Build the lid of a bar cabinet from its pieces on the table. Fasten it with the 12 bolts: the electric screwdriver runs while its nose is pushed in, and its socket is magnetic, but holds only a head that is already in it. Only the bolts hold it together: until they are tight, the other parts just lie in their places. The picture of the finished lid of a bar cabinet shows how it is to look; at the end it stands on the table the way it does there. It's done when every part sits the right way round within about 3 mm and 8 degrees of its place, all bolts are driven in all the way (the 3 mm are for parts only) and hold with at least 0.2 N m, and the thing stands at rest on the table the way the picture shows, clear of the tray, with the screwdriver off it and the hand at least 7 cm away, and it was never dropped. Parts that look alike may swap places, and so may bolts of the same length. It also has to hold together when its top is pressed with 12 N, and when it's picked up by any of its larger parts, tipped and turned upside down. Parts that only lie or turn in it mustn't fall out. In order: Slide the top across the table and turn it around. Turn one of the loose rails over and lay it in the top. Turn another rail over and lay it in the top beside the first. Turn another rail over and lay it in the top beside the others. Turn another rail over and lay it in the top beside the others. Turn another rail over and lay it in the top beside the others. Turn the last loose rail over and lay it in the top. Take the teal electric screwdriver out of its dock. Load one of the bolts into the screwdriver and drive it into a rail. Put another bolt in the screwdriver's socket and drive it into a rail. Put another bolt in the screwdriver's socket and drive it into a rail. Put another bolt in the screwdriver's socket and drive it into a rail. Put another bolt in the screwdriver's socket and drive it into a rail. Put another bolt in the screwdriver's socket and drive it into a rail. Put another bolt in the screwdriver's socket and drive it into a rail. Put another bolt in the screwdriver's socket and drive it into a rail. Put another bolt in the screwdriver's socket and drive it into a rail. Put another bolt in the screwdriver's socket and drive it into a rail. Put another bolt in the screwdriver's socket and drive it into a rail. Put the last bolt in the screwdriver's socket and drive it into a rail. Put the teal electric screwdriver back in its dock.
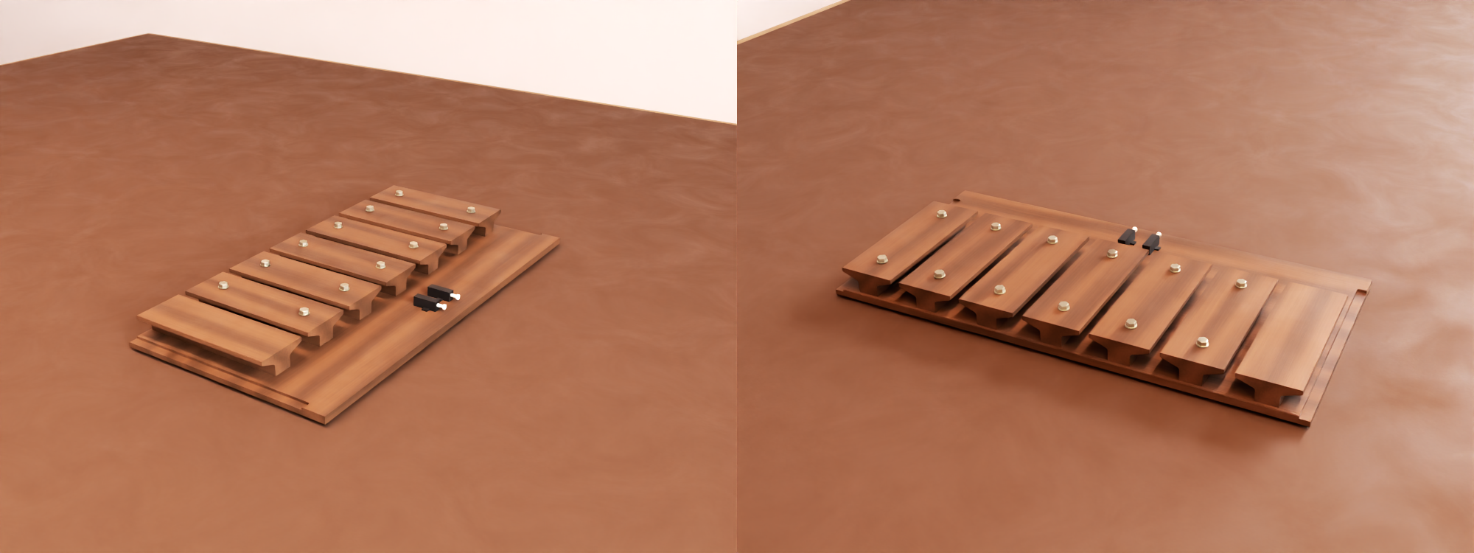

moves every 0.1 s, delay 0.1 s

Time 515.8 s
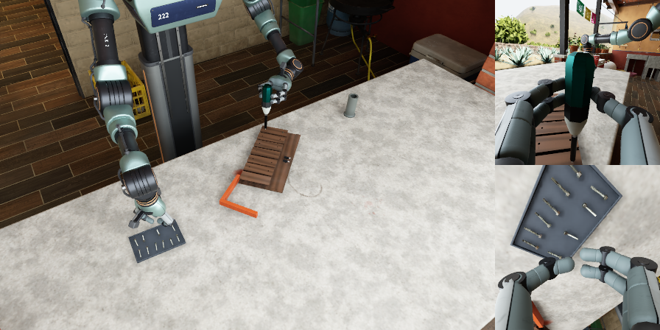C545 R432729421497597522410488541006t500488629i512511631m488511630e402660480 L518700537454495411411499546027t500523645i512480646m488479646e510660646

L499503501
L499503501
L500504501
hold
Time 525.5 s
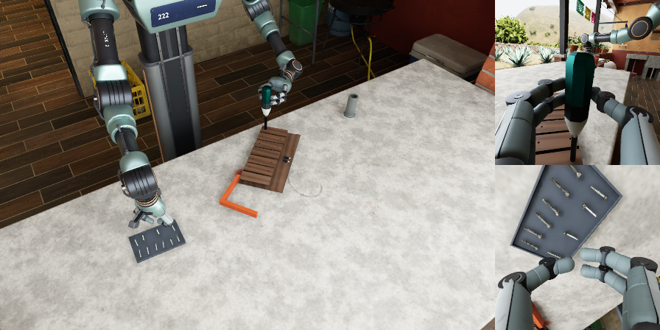C545 R432730421497597522410488541006t500488629i512511631m488511630e402660480 L518701537454495411411499546027t500523645i512480646m488479646e509661645

R499515500500498500500 L502496495506500501500
R498518500500498500500 L504497489510500503500
R497518501 L505498484513500504500
R498515501 L506500480516500505500
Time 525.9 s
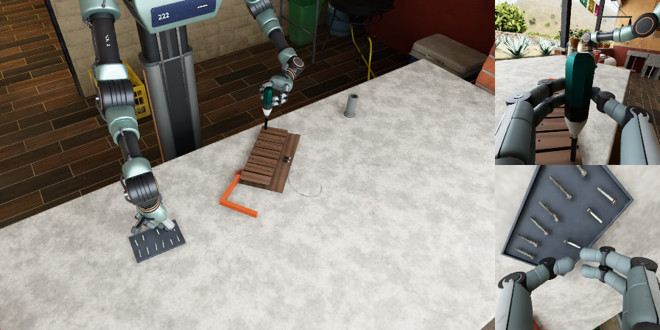C545 R431737421496597523409487539006t500488629i512511631m488511630e405658478 L520700533454505411411489545027t500523645i512479646m488479646e512659646

R499510500 L507501479518500506500
R499504500 L507502480517500506500
R499501501 L507503481516500505500
L505501486512499503500
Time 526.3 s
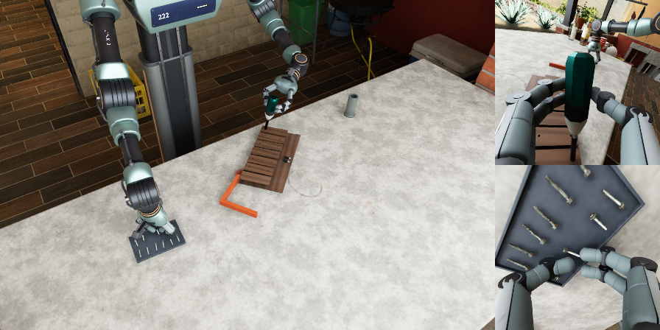C545 R431740421496597522409487539006t500488629i512511631m488511630e406657477 L522702524453522415413472541027t500523645i512479646m488479646e516662640

L502498493507499502500
L499494499
L498491500
L499488500m500520493
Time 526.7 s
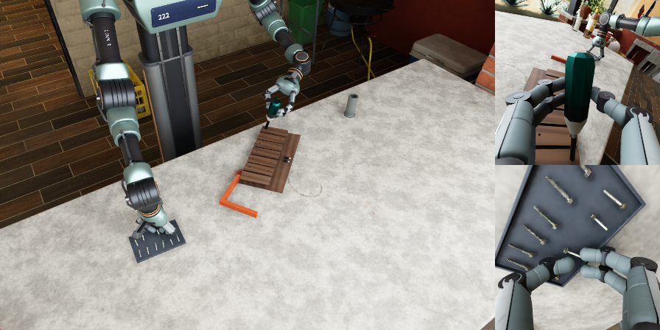C545 R431740421496597522409487539006t500488629i512511631m488511630e405657477 L523701522453527416413468538027t500523645i512479647m488479646e517662639

L500486500
L500490501
hold
L499498501
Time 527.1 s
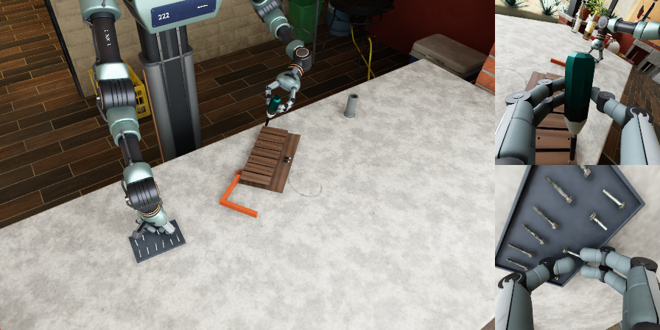C545 R431740421496597522409487539006t500488629i512511631m488511630e405657477 L523697522453527416413468538027t500523645i512479647m488478646e519660641

hold
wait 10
R500500500
hold
R499500500
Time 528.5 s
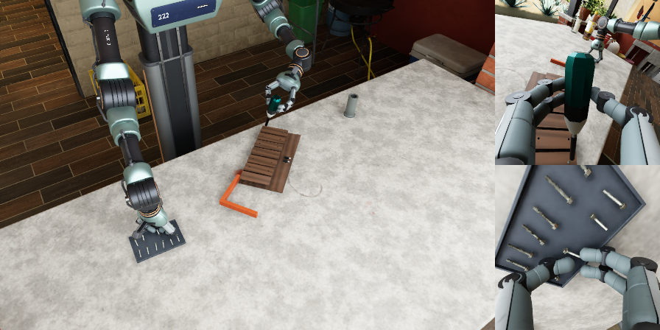C545 R431741420496597523409487539006t500488629i512511631m488511630e406657477 L523697522453527416413468538027t500523645i512479647m488478646e519660641

R499501500
hold
R499501501
hold
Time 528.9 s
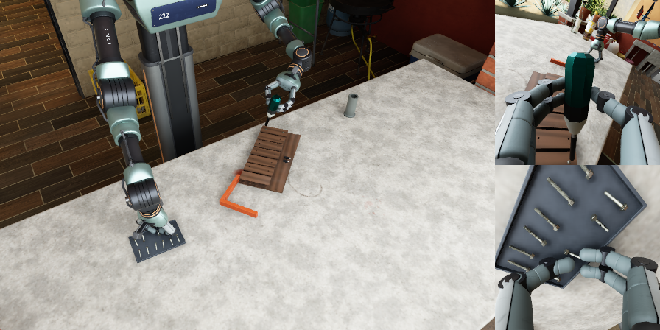C545 R431741420496597522409488539006t500488629i512511630m488511630e406656477 L523697522453527416413468538027t500523645i512479647m488478646e519660641

Rt500505500i500496500m500495500
hold
Rm500495500
Rt500504501i500496501m500496500
Rt500499500i500500501m500499500
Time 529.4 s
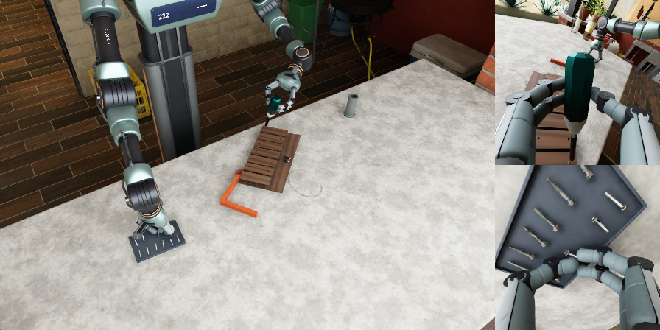C545 R431741420496597522409488539000t500493629i512507629m488506631e406656477 L523697522453527416413468538027t500523645i512479647m488478646e519660641

Rt500501499i500499500m500498499
Rt500503497i500498499m500497498
Rt500505498i500497499m500496498
Rt500504498
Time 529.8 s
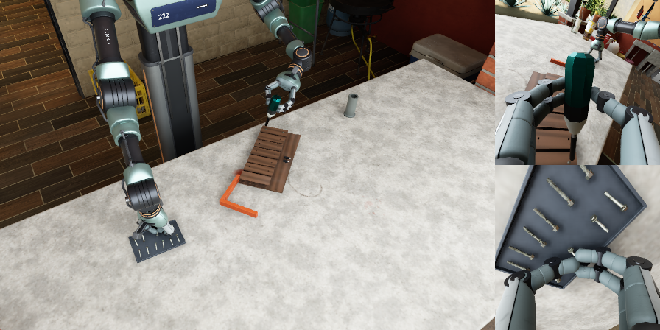C545 R431741420496597522409487539000t500495628i512505629m488504630e406656477 L523697522453527416413468538027t500523645i512479647m488478646e519660641

Rt500501500i500499501m500499500
hold
Rm500499499
Ri500499500m500498499
